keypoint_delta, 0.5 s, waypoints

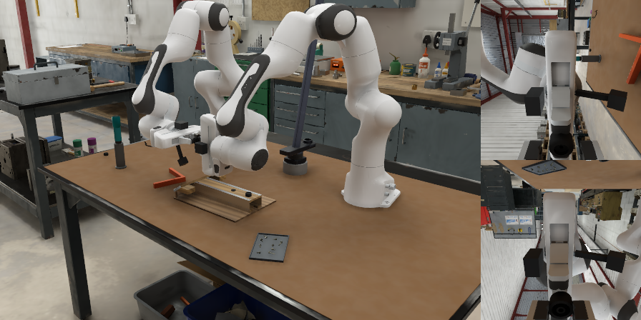R -165 456 1536, 71 0 -70, 70 0 71, 21. L -148 456 1517, -71 0 70, 0 100 0, 34. Camera 686, 0 33 95, 100 1 0

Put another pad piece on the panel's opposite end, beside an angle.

R500500500504500504496500495 L500500500500487500500513500
